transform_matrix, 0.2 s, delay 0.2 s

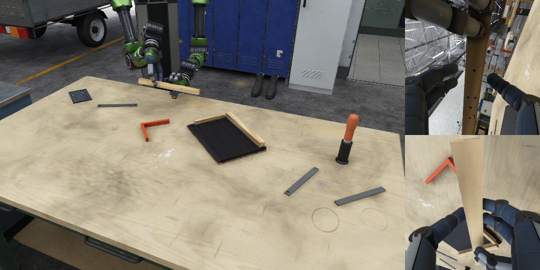R 616 -138 180, 31 4 -95, -84 49 -25, 16, tips 0 -15 145, 12 18 146, -12 19 146. L 647 -69 165, 82 -49 29, 22 -21 -95, 41, tips 0 29 145, 12 -28 146, -12 -28 147. Base. Camera 2001 -327 764, -81 24 -53, 28 96 0
right matrix: -0.455 -0.835 0.309 0.616 -0.871 0.489 0.040 -0.138 -0.185 -0.251 -0.950 0.180; gripper: 0.016; thumb: 0.000 -0.015 0.145; index: 0.012 0.018 0.146; middle: -0.012 0.019 0.146
left matrix: -0.527 0.216 0.822 0.647 -0.847 -0.210 -0.488 -0.069 0.068 -0.954 0.294 0.165; gripper: 0.041; thumb: 0.000 0.029 0.145; index: 0.012 -0.028 0.146; middle: -0.012 -0.028 0.147
base: 0.000 0.000 0.000

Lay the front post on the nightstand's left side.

right matrix: -0.455 -0.835 0.310 0.616 -0.871 0.490 0.041 -0.137 -0.186 -0.251 -0.950 0.180; gripper: 0.001; thumb: 0.000 0.005 0.137; index: 0.012 0.002 0.140; middle: -0.012 -0.001 0.137
left matrix: -0.527 0.215 0.822 0.647 -0.847 -0.210 -0.488 -0.070 0.068 -0.954 0.292 0.166; gripper: 0.035; thumb: 0.000 0.024 0.145; index: 0.012 -0.024 0.146; middle: -0.012 -0.023 0.147
